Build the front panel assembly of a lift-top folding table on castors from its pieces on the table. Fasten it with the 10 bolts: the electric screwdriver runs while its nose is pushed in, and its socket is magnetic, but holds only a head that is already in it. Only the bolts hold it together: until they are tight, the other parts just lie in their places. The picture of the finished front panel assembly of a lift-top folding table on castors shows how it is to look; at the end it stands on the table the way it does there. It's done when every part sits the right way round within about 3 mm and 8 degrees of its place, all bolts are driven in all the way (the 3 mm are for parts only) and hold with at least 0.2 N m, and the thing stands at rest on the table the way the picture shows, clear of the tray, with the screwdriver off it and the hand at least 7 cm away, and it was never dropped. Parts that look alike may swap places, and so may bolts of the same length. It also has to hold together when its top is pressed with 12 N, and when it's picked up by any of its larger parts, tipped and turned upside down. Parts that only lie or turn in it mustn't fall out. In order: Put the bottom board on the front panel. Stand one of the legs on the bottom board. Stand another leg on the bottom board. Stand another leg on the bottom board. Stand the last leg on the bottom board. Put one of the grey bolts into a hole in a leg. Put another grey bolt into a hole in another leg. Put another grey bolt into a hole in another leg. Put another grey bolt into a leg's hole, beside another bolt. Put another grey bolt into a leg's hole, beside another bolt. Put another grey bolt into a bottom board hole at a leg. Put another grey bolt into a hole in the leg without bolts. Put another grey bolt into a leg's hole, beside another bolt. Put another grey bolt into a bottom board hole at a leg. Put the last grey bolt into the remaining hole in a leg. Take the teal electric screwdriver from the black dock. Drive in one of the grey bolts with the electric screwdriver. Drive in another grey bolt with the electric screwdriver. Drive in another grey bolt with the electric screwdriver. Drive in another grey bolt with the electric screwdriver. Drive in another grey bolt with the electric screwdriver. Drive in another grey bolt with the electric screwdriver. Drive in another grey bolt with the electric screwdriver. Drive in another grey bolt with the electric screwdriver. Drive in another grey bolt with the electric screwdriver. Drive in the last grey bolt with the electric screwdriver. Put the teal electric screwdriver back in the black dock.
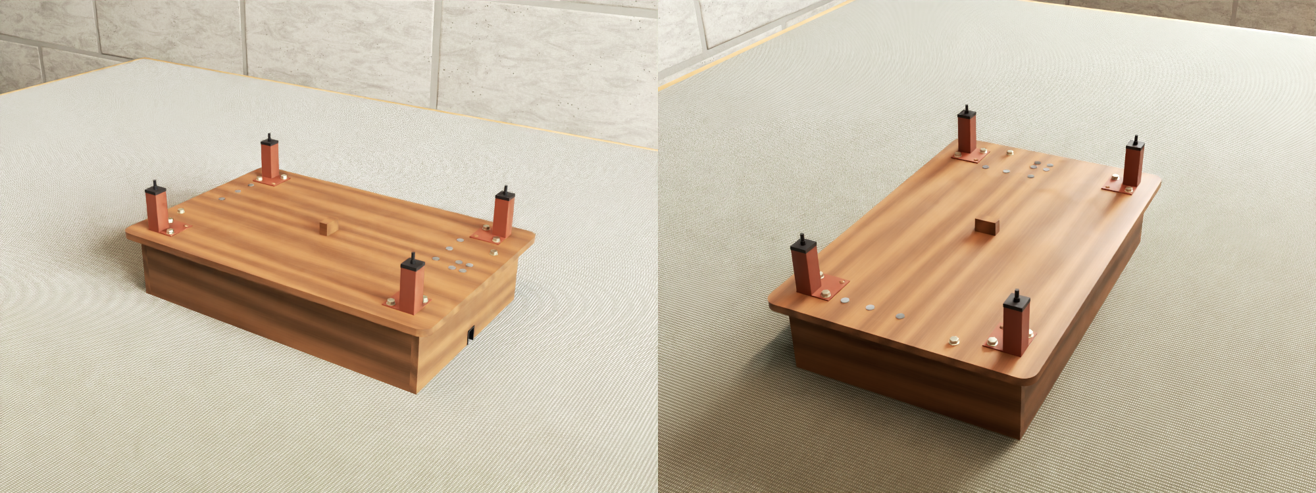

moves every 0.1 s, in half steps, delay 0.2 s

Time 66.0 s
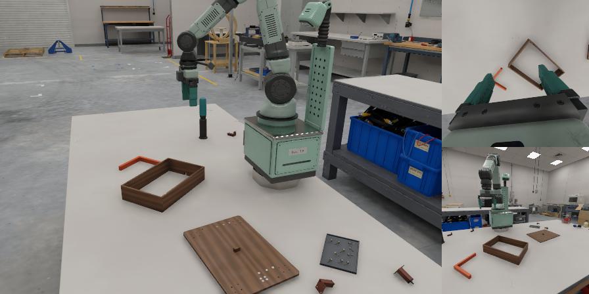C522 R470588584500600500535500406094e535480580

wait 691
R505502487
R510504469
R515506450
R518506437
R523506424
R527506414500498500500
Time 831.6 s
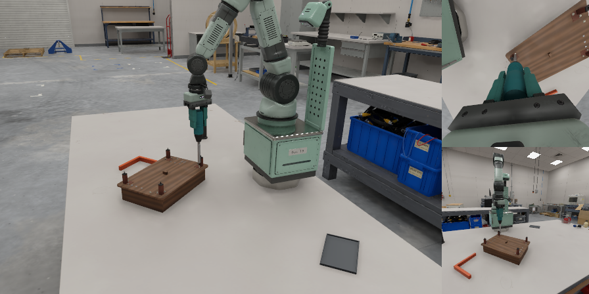C522 R479606564501600500421500439036e528483570

R500510500
R500508500
R500506500
R500506500
R500508500
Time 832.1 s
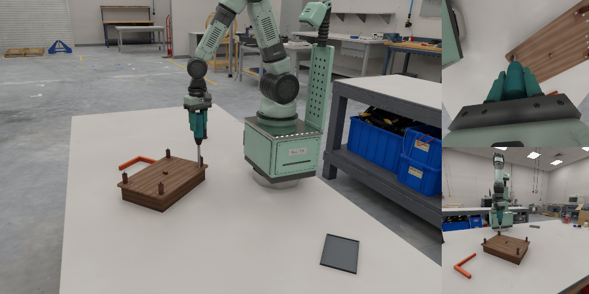C522 R479609564501600500421500439036e526484569

R500510500
R500510500
R501512502
hold
hold
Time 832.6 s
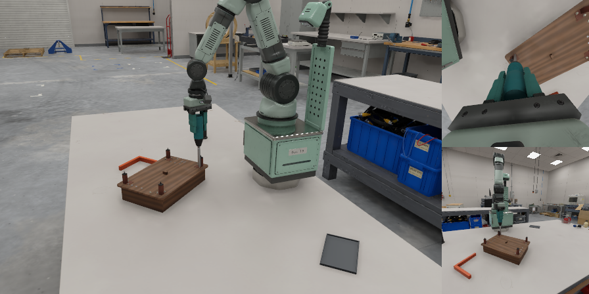C522 R479611564501600500421500439036e524484569

R500506500
hold
hold
R501508502
hold
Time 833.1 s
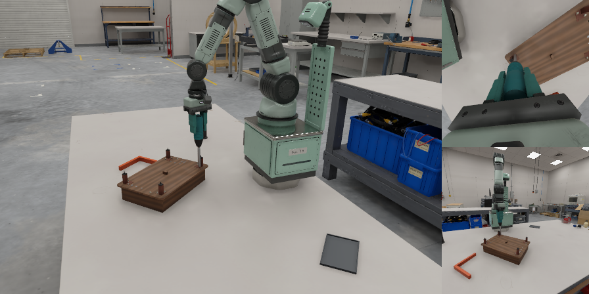C522 R479611564501600500421501439036e524484569

R500498500500500500500
hold
hold
hold
hold
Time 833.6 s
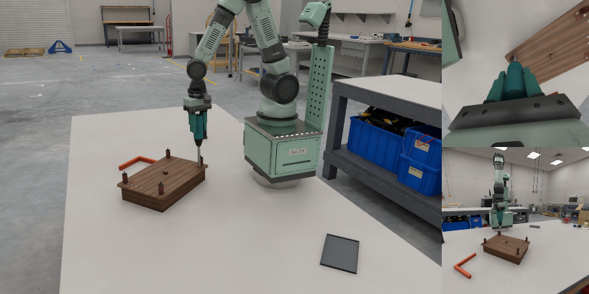C522 R479610564501600500421501439036e524484569

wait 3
R500500500
R500496500501502502500
R502492499
R504488498
R502476499
R499468498
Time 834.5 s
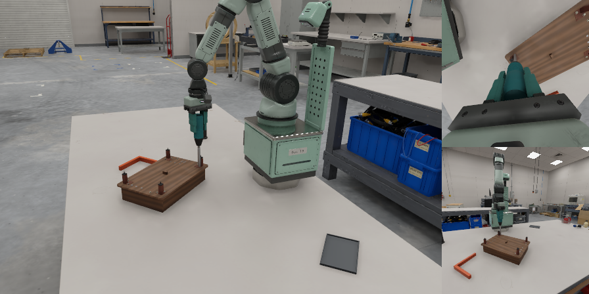C522 R480609564500600500420500439036e526484569

R499466498500500500500
R500470500
R500482500
hold
R500498500
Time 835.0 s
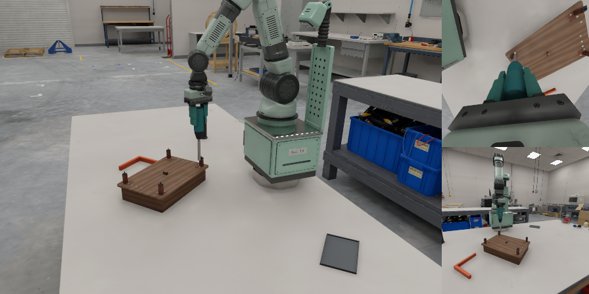C522 R480602563500600500421500439036e532481571

hold
hold
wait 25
R502504499
R502508499
R502510499
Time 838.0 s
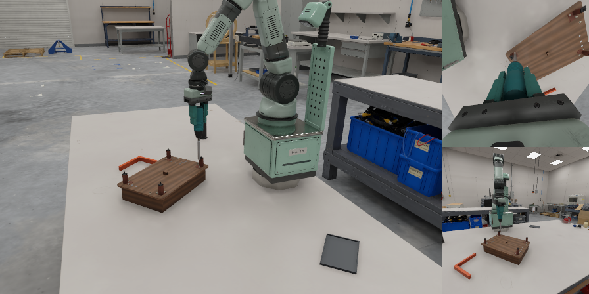C522 R480603563500600500421500439036e532482571

R503508501
R503508501
R500510500
R500510500
R500508500
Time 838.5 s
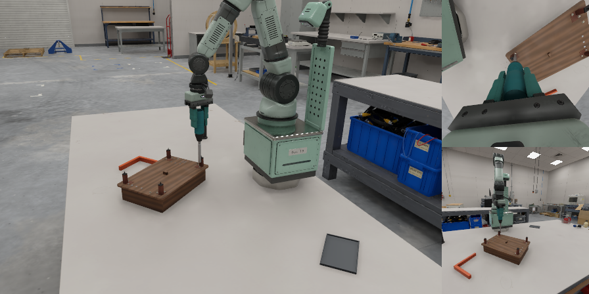C522 R480606563500600500420500439036e530482570

R500508500
R500508500
R500508500
R500508500
R500508500
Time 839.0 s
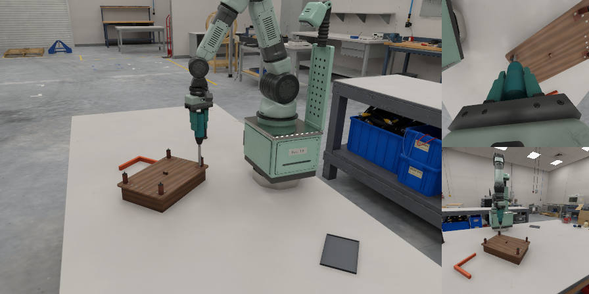C522 R480609563500600500421500439036e527483569

R500506500
R500508500
R500510500
R500510500
R500510500
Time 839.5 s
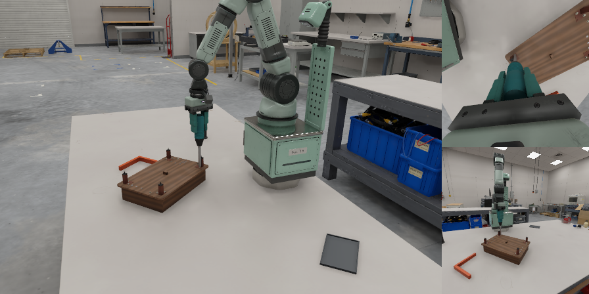C522 R480610563500600500420500439036e526484569

hold
hold
hold
hold
hold
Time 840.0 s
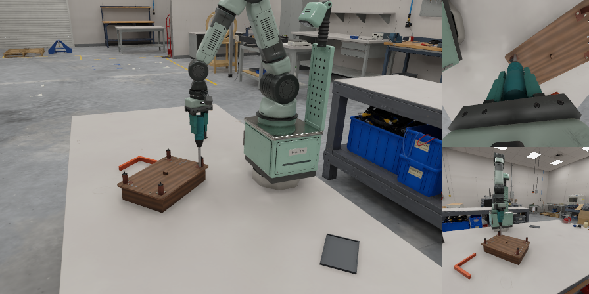C522 R480611563500600500420500439036e525484568

hold
R501506502
hold
hold
R500506500
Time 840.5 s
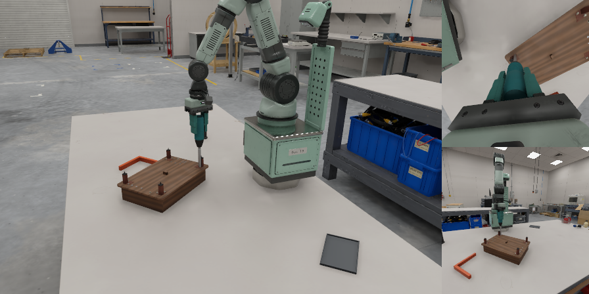C522 R480611563500600500421500439036e525484569

hold
hold
hold
hold
R501506502
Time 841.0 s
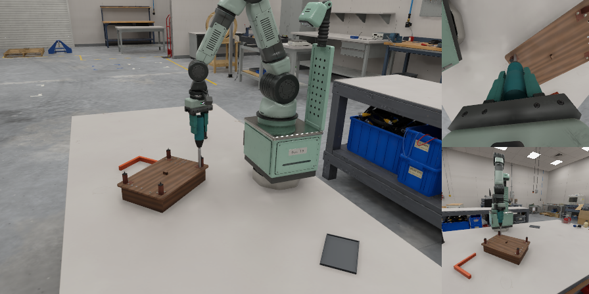C522 R480611563500600500421500439036e525484568

hold
R500506500
R500506500
hold
hold
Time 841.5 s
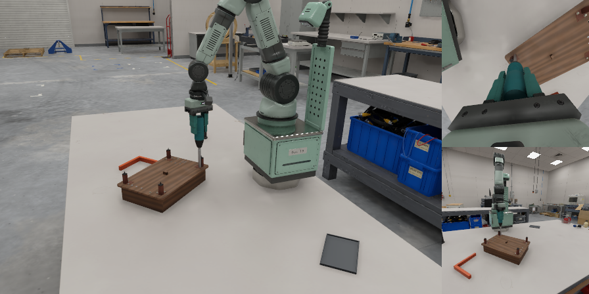C522 R480611563500600500421500439036e524484568

hold
R501506502
hold
R500506500
R500506500
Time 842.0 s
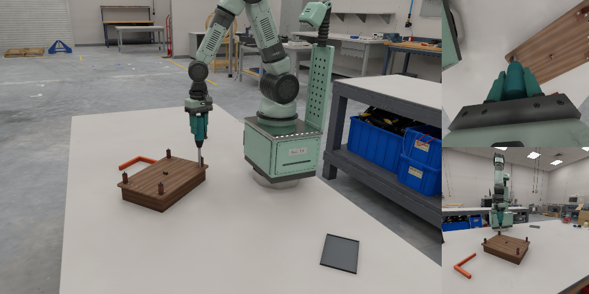C522 R480612563500600500421500439036e524484568

hold
hold
R501506502
hold
hold
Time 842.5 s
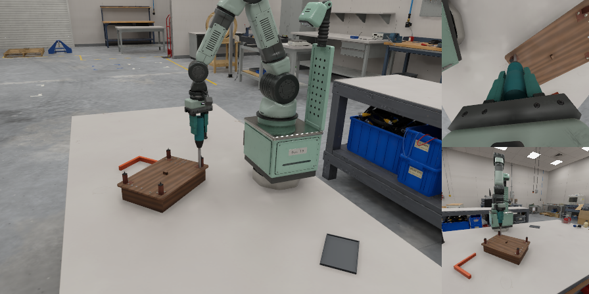C522 R480612563500600500421500439036e524484568

R500506500
hold
hold
R501508502
hold
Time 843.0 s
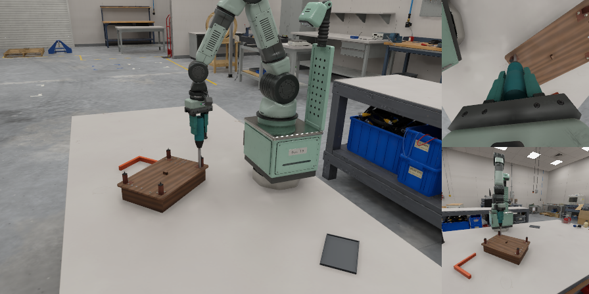C522 R480612563500600500421500439036e524484568

R500498500500500500500
hold
hold
hold
hold
